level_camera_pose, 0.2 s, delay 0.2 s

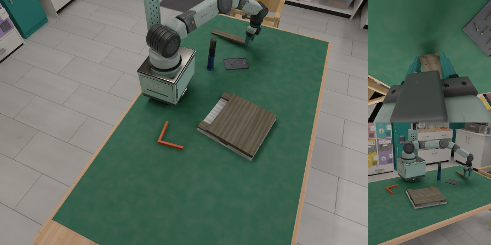R 421 1051 1347, -5 100 5, -62 0 -78, 51. Camera 1108, 0 83 56, 100 0 0
R605763587495600505438500422051

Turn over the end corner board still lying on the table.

R605772587500600500437500422041
